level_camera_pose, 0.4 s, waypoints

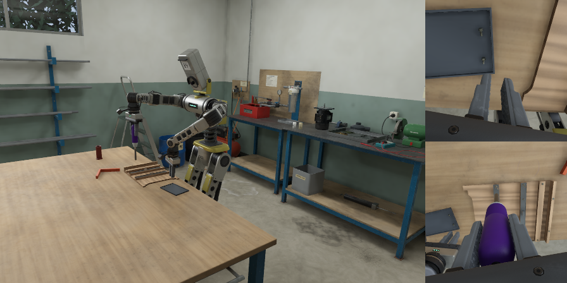R -450 407 1729, -1 100 -1, -71 0 70, 33. L -225 647 1691, -5 100 7, -51 -9 86, 15. Base. Camera 708, 1 25 97, 100 -3 0
R387602682499600499429500570033 L444662673495600507449491586015 B500500500

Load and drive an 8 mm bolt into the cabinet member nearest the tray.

R388601682499600499429500570024 L447669670500600501436499577012
